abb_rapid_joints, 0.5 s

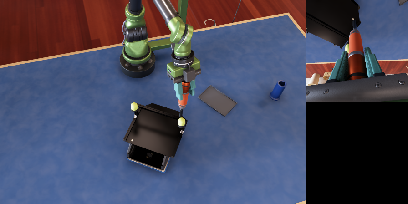R joints -1 5 10 95 -22 76 -20, 418 77 289, 28 5 -96, -18 98 0, 34. Camera 962 -178 1086, -55 15 -82, 26 97 0
MoveAbsJ [-0.8,4.9,10.3,94.8,-22.3,75.5,-20.3], vmax, fine, tool0;
g_MoveTo 34.4;

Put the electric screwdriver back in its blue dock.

MoveAbsJ [-7.8,8.6,15.5,89.2,-24.9,75.8,-17.3], vmax, fine, tool0;
g_MoveTo 0.0;
